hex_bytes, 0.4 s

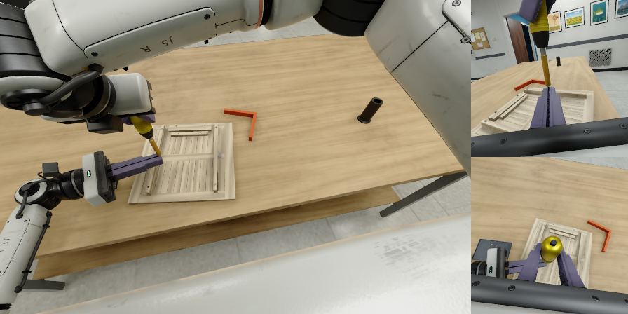R -203 289 305, -11 80 59, 98 0 18, 32. L -211 434 297, 89 10 45, 45 0 -89, 2. Base. Head -12 55. Camera 540, 0 82 57, 100 0 0

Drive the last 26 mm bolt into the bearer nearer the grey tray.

80D7FA819800800800FFF800800800800800800FFF800800800800800
